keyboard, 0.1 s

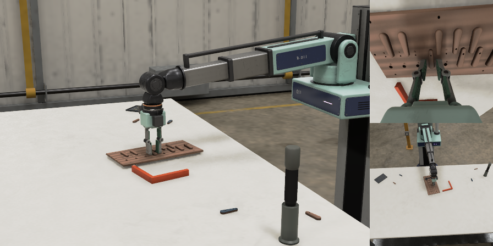R -111 569 1804, 0 100 0, 87 0 49, 23. Base. Camera 601, 0 26 97, 100 1 0

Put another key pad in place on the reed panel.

> a2 r12 w9 e1 z7
